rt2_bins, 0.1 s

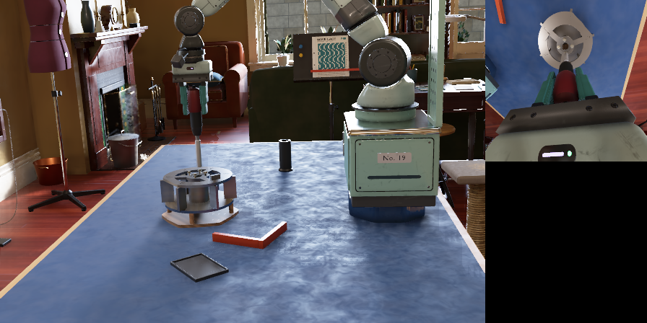R 480 -1 279, 0 0 -100, 100 0 0, 37. Camera 162 1527 528, 13 -96 -25, -99 -12 -5

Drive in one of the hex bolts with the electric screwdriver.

0 128 128 126 128 128 128 255
